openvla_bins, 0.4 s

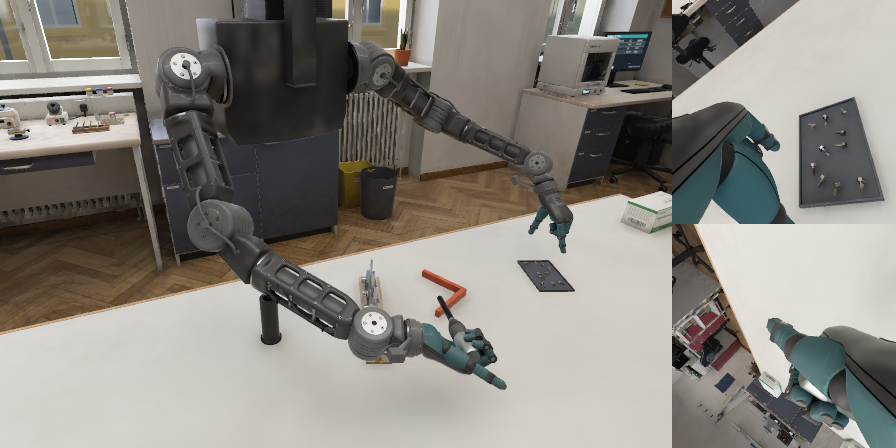R 281 189 732, 87 -47 -16, 50 81 31, 0, tips 65 95 80, 21 39 74, 5 33 67, -11 38 72. L 613 47 1245, -2 89 47, -41 -43 80, 71, tips 15 13 123, 15 -103 124, 6 -44 74, -10 -41 66. Base. Camera 685, 1 -89 -46

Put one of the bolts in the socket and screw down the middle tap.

128 128 128 128 128 128 0 128 128 128 128 128 128 128 128 128 128 128 128 127 138 121 128 105 116 129 128 115 128 128 140 129 128 128 128 128 128 128 128 128 128
